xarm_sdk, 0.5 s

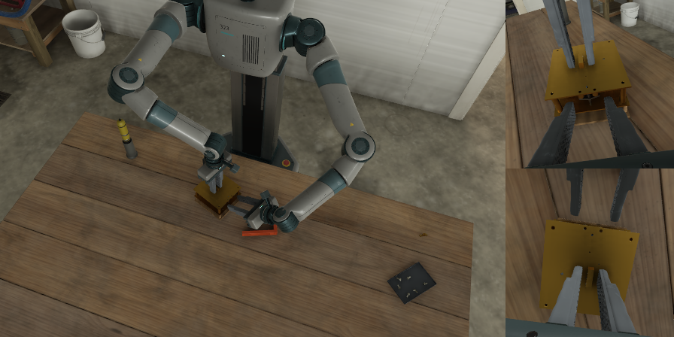R 536 49 100, -1 -2 -100, 93 -36 0, 22. L 565 140 76, -30 -79 -54, -93 36 -2, 43. Base. Camera 1310 424 1468, -54 -16 -82, -32 95 2
right.set_servo_cartesian([535.9, 48.9, 99.7, 179.8, 1.4, 68.9])
right.set_gripper_position(149)
left.set_servo_cartesian([565.1, 139.6, 76.5, -178.3, -57.6, -112.6])
left.set_gripper_position(283)
base.move(0.0, 0.0, 0.0)

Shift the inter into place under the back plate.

right.set_servo_cartesian([536.2, 48.7, 121.1, 179.8, 1.4, 68.9])
left.set_servo_cartesian([565.0, 139.6, 76.5, -178.3, -57.6, -112.6])
